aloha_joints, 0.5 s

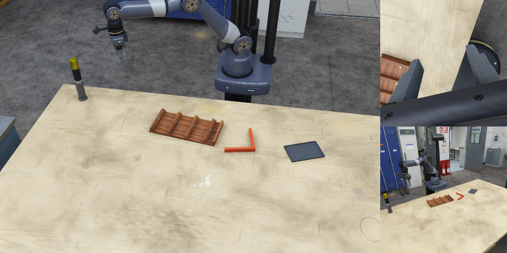R joints 59 50 33 0 97 1, 363 -513 269, 0 1 -100, -87 -50 0, 60. Torso joints 430. Base. Camera 1848 130 1256, -73 -16 -67, -20 98 -2
[1.037, 0.869, 0.583, 0.002, 1.696, 0.010, 0.55, 0.430, 0.000, 0.000, 0.000]

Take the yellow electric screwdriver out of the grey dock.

[1.037, 0.867, 0.585, 0.002, 1.695, 0.010, 0.55, 0.430, 0.001, -0.137, -0.001]
